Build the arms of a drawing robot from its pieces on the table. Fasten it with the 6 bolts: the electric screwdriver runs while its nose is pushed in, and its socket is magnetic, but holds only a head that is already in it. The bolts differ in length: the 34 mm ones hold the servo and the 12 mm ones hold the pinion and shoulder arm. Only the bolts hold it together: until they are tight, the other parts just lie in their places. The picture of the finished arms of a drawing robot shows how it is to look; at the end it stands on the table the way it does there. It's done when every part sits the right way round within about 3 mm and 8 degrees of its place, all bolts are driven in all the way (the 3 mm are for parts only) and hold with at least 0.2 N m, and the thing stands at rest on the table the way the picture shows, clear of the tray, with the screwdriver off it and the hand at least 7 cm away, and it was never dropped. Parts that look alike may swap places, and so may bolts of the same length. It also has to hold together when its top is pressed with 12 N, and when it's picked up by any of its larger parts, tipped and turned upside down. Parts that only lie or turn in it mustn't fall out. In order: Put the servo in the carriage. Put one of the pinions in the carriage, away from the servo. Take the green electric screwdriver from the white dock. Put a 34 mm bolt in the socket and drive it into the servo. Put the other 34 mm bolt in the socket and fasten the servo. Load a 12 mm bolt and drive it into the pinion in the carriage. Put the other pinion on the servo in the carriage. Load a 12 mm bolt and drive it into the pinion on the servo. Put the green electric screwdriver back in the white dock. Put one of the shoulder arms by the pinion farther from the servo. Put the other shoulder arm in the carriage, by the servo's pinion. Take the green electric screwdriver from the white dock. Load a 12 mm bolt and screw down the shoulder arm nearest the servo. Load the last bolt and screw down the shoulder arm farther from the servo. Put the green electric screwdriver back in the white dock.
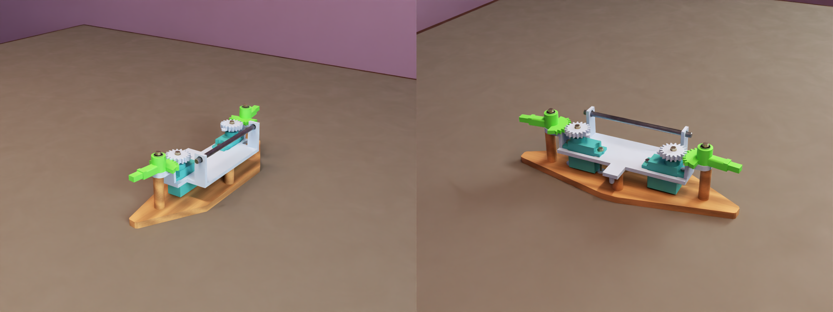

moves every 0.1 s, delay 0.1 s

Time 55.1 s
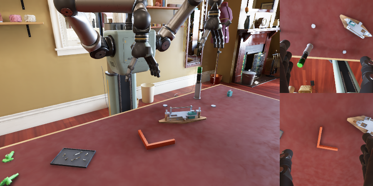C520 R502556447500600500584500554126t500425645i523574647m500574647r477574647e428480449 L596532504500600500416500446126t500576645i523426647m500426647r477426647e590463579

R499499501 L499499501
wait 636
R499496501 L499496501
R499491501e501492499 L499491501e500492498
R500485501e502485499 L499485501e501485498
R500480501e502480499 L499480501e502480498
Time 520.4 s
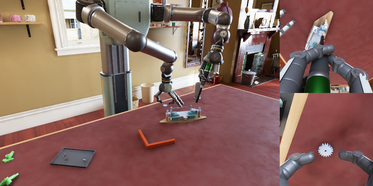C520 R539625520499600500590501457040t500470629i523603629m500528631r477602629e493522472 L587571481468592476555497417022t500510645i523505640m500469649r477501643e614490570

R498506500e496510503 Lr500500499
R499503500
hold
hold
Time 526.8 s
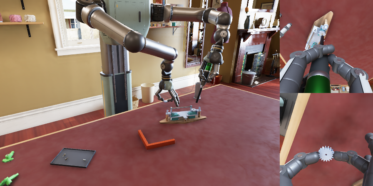C520 R539617519499600500592501460023t500479629i523578645m500519629r477582644e492519469 L587571480468592476555497417022t500510645i523505640m500470649r477502642e614490570

R499485491500483500500
R500488488500479500500
R500491486500477500500
R500492485500476501500
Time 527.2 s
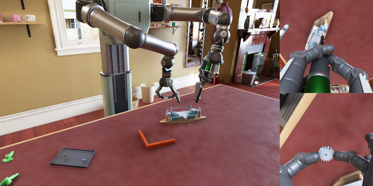C520 R540612514499600500599501487023t500479629i523578645m500519629r477582644e492514465 L587571480468592476555497417022t500510645i523505640m500470649r477502642e614490570

R500492485500476501500
R501492485500476500500
R500493486500476500500
R500494485500475500500
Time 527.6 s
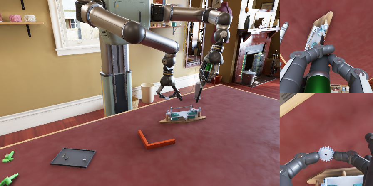C520 R540609507499600500596501527023t500479629i523578645m500519629r477582644e492508462 L587571480468592476555497417022t500510645i523505640m500470649r477502642e614490570

R500494485500475500500
R500495486500476500500e500485494
R500495486500476500500
R500495486500476500500
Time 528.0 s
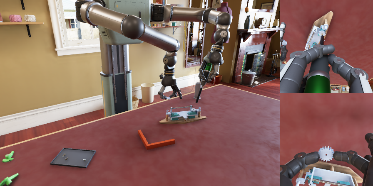C520 R541607500499600499580502560023t500479629i523578645m500519629r477582644e491502459 L587571481468592476555497417022t500510645i523505640m500470649r477502642e614490570

R500495486501476500500
R500495485501476500500
R500496485500476500500
R500496486500476500500
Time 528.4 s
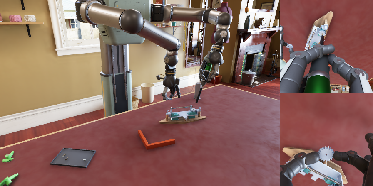C520 R541605494499600500553501585023t500479629i523578645m500519629r477582644e490497456 L587571480468592476555497417022t500510645i523505640m500470649r477502642e614490570

R500497486500476501500e502486499
R500497485500476500500
R500497486500476500500
R501497486500476500500
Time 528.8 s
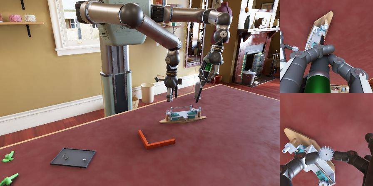C520 R542604488498600500523501597023t500479629i523578645m500519629r477582644e490492455 L587571481468592476555497417022t500510645i523505640m500470649r477502642e614491571

R501498486500475500500
R501498487501475500500
R500499486500476501500
R500500486500476500500
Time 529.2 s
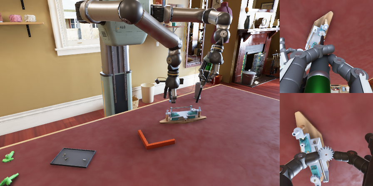C520 R543604482498600500486500599023t500479629i523578645m500519629r477582644e490488455 L587571480468592476555497417022t500510645i523505640m500470649r477502642e614491571

R500500486500476500500
R500500485501476500500e499499499
R500501486501476500500
R500502486500476500500
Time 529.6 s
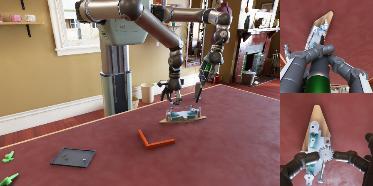C520 R543604475497600500452499587023t500479629i523578645m500519629r477582644e490486455 L587571480468592476555497417022t500510645i523505640m500470649r477502642e614489570

R499504488500479500500e500506500
R500505489500483500500e497511497 Le500503497
R498509491500486500500m500487494
R498510494500490500500e500511501
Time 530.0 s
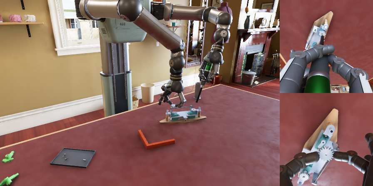C520 R543608470497600499426498568023t500479629i523578645m500519629r477582644e489488454 L587572481468592476555498417022t500510645i523505640m500470649r477502642e613490570

R499506497500495500500
R498507500e500512501
R498504502
hold
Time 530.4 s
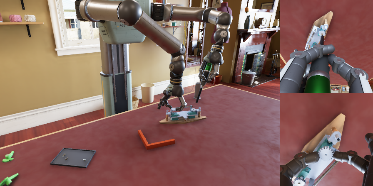C520 R543611469497600499423498564023t500479629i523578645m500519629r477582644e489492454 L587572481468592476555497417022t500510645i523505640m500470649r477502642e614491571

R499499500
hold
hold
hold
